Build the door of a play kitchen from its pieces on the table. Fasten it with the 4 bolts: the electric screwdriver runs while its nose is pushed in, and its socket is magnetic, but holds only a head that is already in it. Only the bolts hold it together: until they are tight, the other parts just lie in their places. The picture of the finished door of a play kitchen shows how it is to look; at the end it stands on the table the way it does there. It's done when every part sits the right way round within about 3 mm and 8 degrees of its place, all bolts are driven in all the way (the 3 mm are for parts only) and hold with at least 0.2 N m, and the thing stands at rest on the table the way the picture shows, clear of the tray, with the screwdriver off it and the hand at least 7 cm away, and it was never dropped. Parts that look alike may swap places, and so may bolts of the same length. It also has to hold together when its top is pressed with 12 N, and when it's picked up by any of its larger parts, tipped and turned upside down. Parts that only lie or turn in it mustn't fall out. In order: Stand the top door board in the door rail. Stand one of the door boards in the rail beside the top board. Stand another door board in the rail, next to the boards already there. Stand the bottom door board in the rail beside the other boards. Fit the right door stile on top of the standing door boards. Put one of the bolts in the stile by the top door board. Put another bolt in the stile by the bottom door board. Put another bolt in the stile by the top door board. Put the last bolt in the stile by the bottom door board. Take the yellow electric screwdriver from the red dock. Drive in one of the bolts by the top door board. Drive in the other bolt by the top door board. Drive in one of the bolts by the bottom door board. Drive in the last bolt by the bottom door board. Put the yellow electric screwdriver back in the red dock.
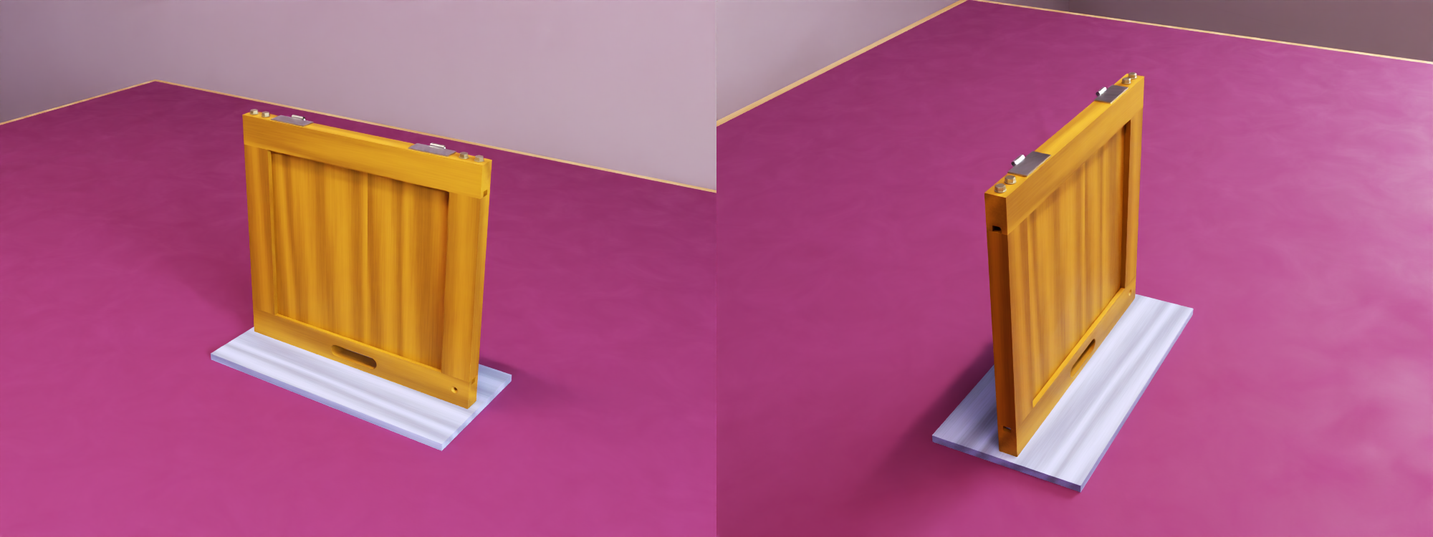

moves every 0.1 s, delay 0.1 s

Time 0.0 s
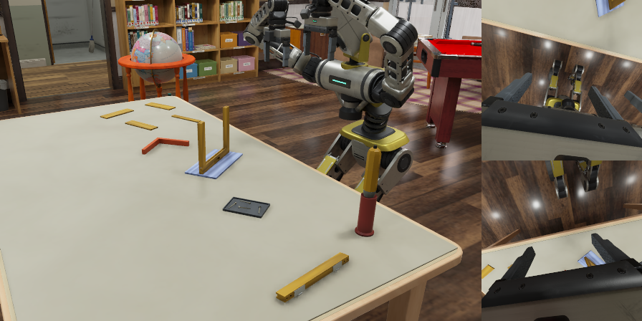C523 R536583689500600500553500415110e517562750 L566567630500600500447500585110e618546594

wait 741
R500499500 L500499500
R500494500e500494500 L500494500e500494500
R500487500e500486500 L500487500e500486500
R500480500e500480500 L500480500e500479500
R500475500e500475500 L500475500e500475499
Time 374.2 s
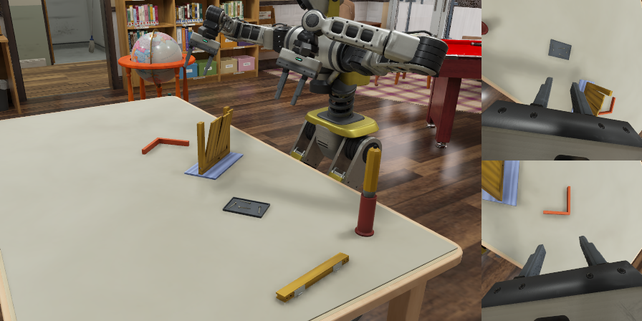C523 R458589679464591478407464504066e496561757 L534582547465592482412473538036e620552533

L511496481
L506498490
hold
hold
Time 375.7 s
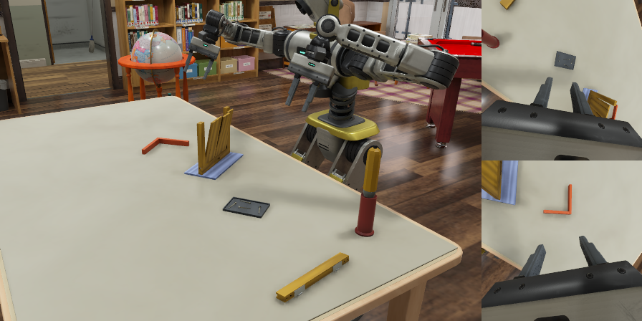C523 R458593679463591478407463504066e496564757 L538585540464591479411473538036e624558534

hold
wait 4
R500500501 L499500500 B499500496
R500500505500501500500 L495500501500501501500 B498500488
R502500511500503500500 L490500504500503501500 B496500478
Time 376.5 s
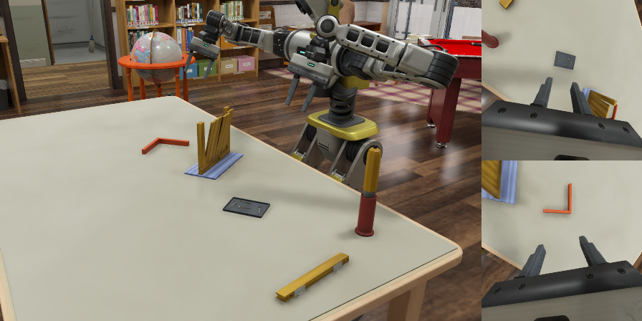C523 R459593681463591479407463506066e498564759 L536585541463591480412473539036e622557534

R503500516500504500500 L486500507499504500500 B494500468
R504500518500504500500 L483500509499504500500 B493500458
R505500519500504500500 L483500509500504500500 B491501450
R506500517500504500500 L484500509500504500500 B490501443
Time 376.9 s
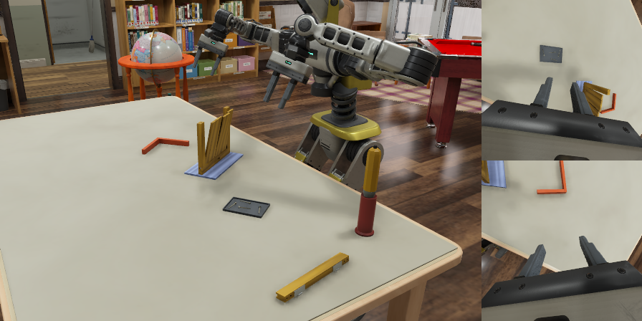C523 R467593705460591486410463522066e521564774 L518585553460591486421473555036e603554531

R507500515500504500500e516504507 L487499509500504500500 B488501436
R506500514500504500500 L488499510500504500500e489492502 B488500430
R506500513500503500500 L490500510500503500500 B487501425
R506499510500502500500 L492499508500502501500 B486501422
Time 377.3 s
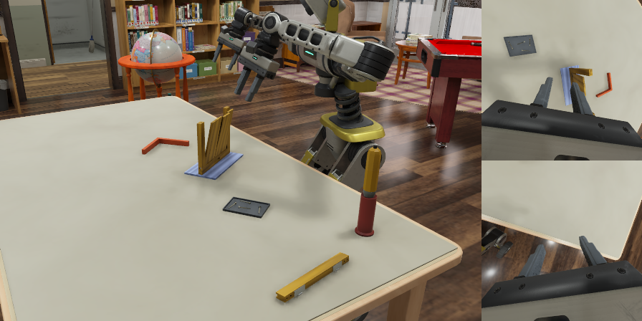C523 R487593735458590497419463545066e557565788 L498585576458591497438473573036e576551533

R506500506500502500500 L495501506500502500500 B485501420
R504500504 L497500504 B486501420
R502500503500501500500 L498500503 B486501420
B486501422
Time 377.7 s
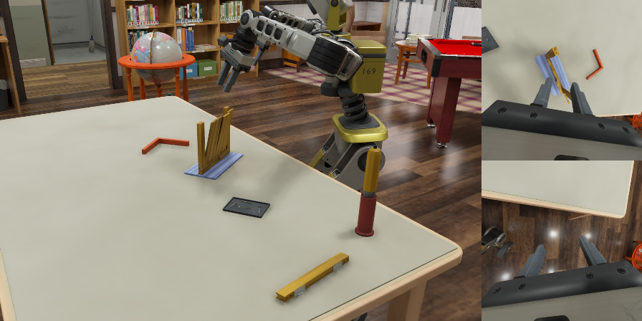C523 R517593760458590508433463565066e598565792 L485585604459591508458473587036e550550542

R499500499 L501500498 B487501425
R496500497500499500500 L502499495 B488501429
R493500495500498500500 L502500493500499500500 B489501435
R492500495500498500500 L503500491500498500500 B489501442
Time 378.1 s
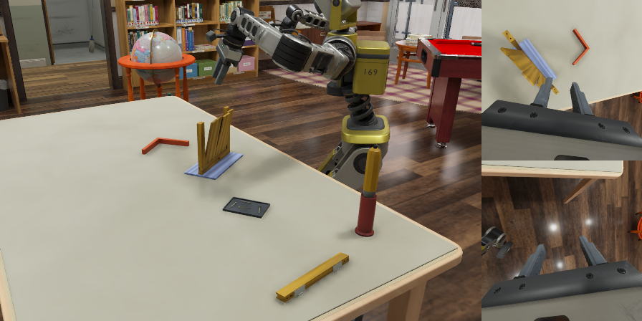C523 R543593773460590516448463577066e630565789 L481585626461591516478473594036e531551553

R490500495500498500500 L503500488501497500500 B491500450
R487500494500497500500 L503500486501496500500 B493500458
R485500493500496499500 L503501485500496500500 B494500467
R484500492500496499500 L503500483500496500500 B496500476
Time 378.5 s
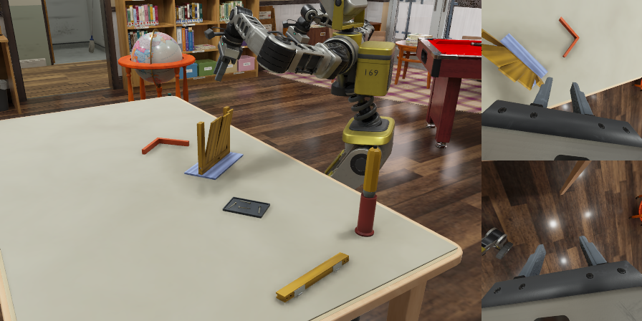C523 R556593777462591519454464581066e643565786 L482585636463591520485473595036e524553559

R483500492500496500500 L504500481500496500500 B498500486
R482500492500496500500 L504500481500496500500
R483500492500496500500 L503500482500496500500
R488500494500497500500 L503500486500497500500
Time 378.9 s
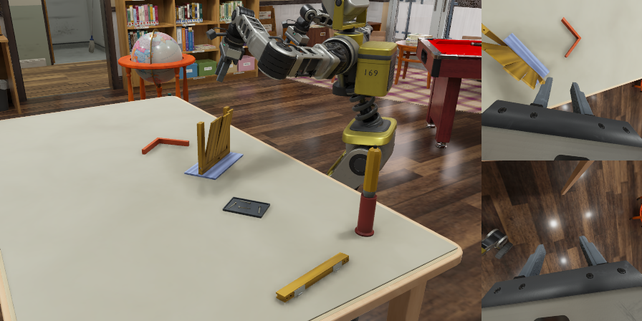C523 R552593774462591518451464579066e638565787 L483585631462590519482473594036e527557556

R493500497500498500500 L502500493
R497500499 L501500497499499500500
hold
hold
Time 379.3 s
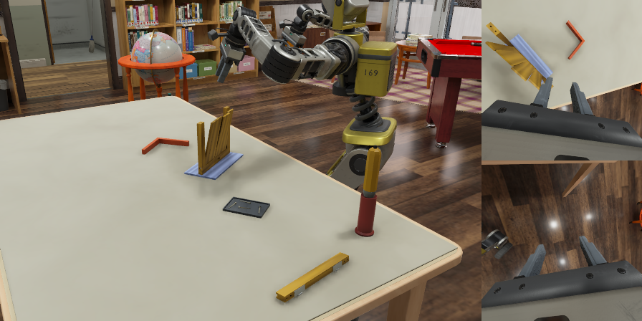C523 R551593774462591517450464579066e636565788 L484585628461591518480473594036e528558555

hold
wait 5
B495500500
B486500499
L501499500 B474500499
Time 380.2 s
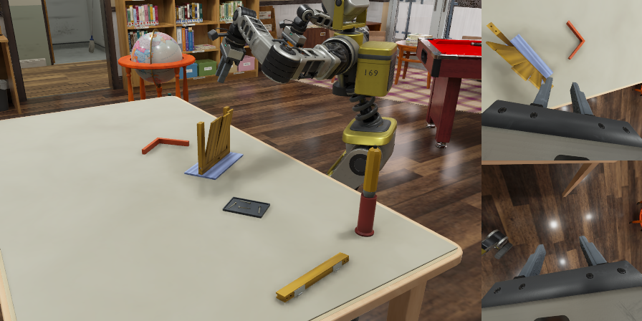C523 R551593773462591517450464579066e638565787 L484585628462591518480473594036e530558554

R502499500 B462500498
R502499500 B452500498
R503499500 L501500501 B445500497
B439500497
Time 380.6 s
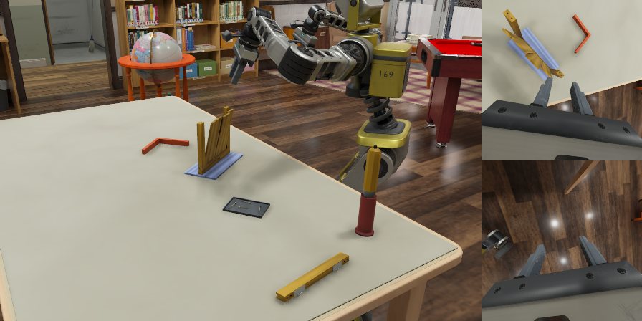C523 R568593766462591518450464579066e657565778 L500585622462591518481473594036e547558546

R501500500 B436500497
B434500497
B435501497
B439501497
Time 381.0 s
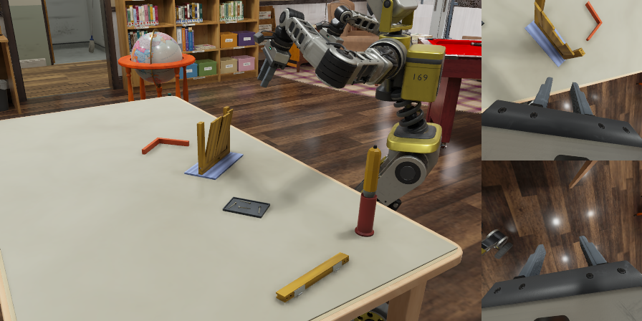C523 R595593755462591518451464579066e684565766 L525585611462591518482473595036e572558535

B445500497
L499500501 B452500497
B461500498
R498500500 L499500499 B471500499
